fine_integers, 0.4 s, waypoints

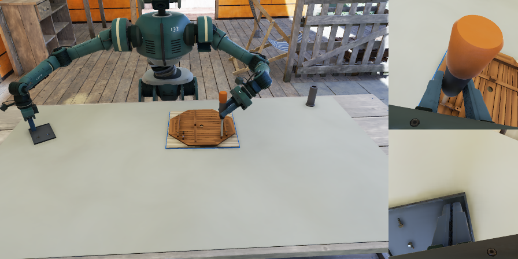R 376 -636 15, 0 0 -100, -85 -52 0, 2. L 520 257 154, 13 -78 -61, -99 -17 0, 29. Base. Camera 1610 95 793, -83 3 -55, 5 100 -1
37612,-63598,1517,27421,-15304,35,169,51951,25680,15395,18289,-15463,9059,2898,0,0,0

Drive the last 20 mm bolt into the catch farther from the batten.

37624,-63594,1660,27418,-15302,27,0,51950,25586,15198,18275,-15468,9038,12,4,-2,1
